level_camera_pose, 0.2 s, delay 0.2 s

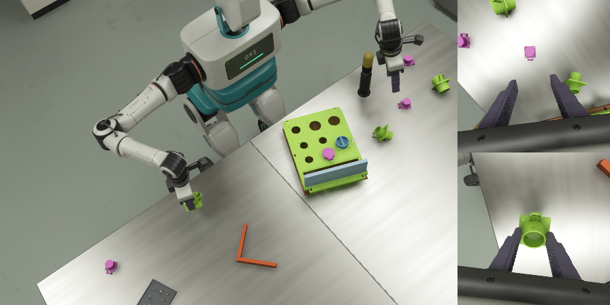R -348 1562 787, -2 100 6, 29 6 -96, 45. L 365 1491 1157, 16 99 1, 9 0 -100, 61. Base. Camera 1663, -12 85 52, 99 14 0
R413891447498600506529506404045 L591873539516599501509500400061 B500500500

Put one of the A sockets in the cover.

R433890460498600509498509400034
